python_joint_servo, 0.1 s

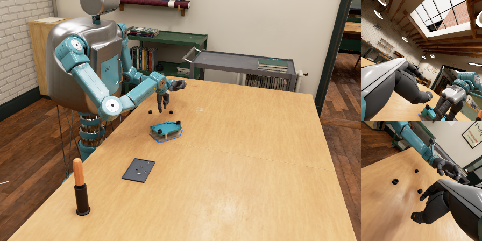R joints 49 15 -57 101 56 -74 -19, 413 44 78, 0 0 -100, 12 99 0, 25, tips 15 19 125, 15 74 125, 6 44 74. L joints 5 20 1 92 129 -57 -32, 451 159 154, 0 -100 0, -91 0 -42, 25, tips 15 -19 124, 15 -75 125, 6 -43 74. Torso joints 279. Base. Camera 869 -1420 783, -21 87 -45, 97 26 4
right.servo_j([0.856, 0.260, -0.997, 1.769, 0.974, -1.297, -0.333])
right.gripper.move(0.025)
right.move_thumb(0.015, 0.019, 0.125)
right.move_index(0.015, 0.074, 0.125)
right.move_middle(0.006, 0.044, 0.074)
left.servo_j([0.088, 0.350, 0.010, 1.601, 2.245, -1.001, -0.562])
left.gripper.move(0.025)
left.move_thumb(0.015, -0.019, 0.124)
left.move_index(0.015, -0.075, 0.125)
left.move_middle(0.006, -0.043, 0.074)
torso.move(0.279)
base.move(0.000, 0.000, 0.000)

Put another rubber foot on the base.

right.servo_j([0.768, 0.214, -1.055, 1.886, 0.733, -1.312, -0.060])
left.move_index(0.015, -0.074, 0.125)
left.move_middle(0.006, -0.044, 0.074)
